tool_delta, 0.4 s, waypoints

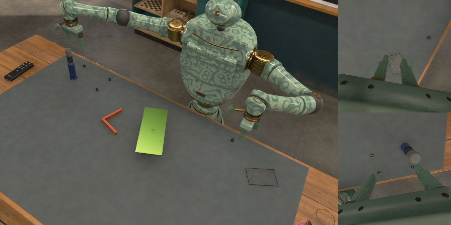R -448 897 1367, 0 100 0, -85 0 52, 90. L 409 906 773, 0 100 0, 51 0 86, 28. Base. Camera 1930, 7 71 70, 100 -9 0

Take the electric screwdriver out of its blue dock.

R500499500500500500500 L500500500500500500500 B501489500
